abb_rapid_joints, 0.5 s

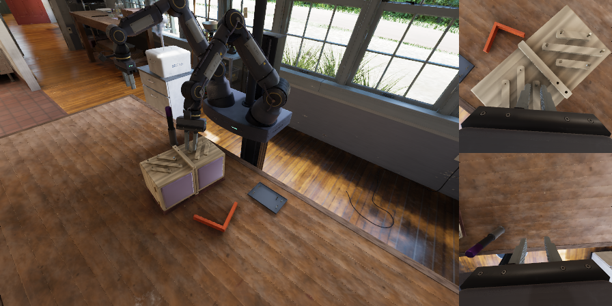R joints 20 18 3 86 -21 71 -11, 452 -400 291, 0 0 -100, 0 -100 0, 36. L joints -69 61 -62 104 25 35 36, 489 76 184, 31 19 -93, 54 -84 1, 20. Torso joints 536. Base. Camera 900 605 725, -59 -47 -65, -65 76 5
T_ROB_R: MoveAbsJ [19.9,18.2,3.4,85.8,-21.3,71.1,-10.8], vmax, fine, tool0;
T_ROB_R: g_MoveTo 36.0;
T_ROB_L: MoveAbsJ [-68.6,60.9,-62.2,103.8,25.3,35.5,36.4], vmax, fine, tool0;
T_ROB_L: g_MoveTo 20.2;
Set_torso [535.7];
Set_base [0.0,0.0,0.0];

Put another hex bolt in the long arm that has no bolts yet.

T_ROB_L: MoveAbsJ [-72.0,57.7,-66.5,106.6,25.5,35.9,39.5], vmax, fine, tool0;
T_ROB_L: g_MoveTo 13.2;
Set_base [0.0,-0.2,0.0];
